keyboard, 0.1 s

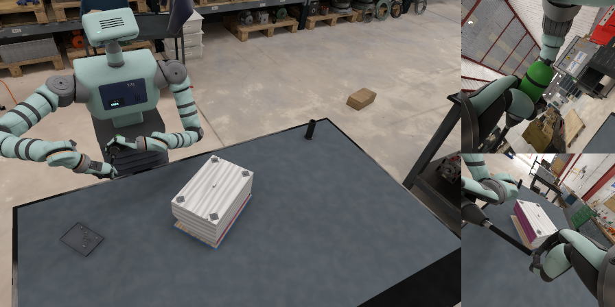R -390 852 745, -1 98 21, 100 0 7, 0, tips 15 34 90, 16 45 91, 5 38 53. L -439 874 899, -77 53 -36, 55 83 6, 0, tips 13 -35 102, 18 -40 103, 4 -38 102. Base. Camera 1151, 4 69 72, 100 -5 0

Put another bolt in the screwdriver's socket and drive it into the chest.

-
